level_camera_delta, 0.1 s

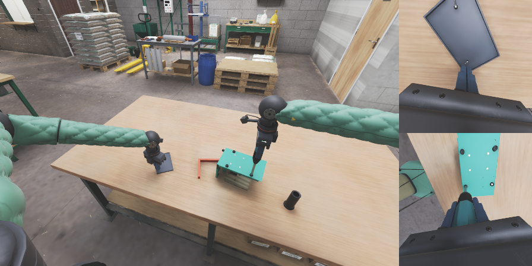R 245 494 483, 0 100 0, 33 0 95, 34. L -236 736 600, 0 100 0, 88 0 -48, 1. Base. Camera 771, 0 63 78, 100 0 0

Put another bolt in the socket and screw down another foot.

R499500501500500500466 L500500500500500500505 B500500500
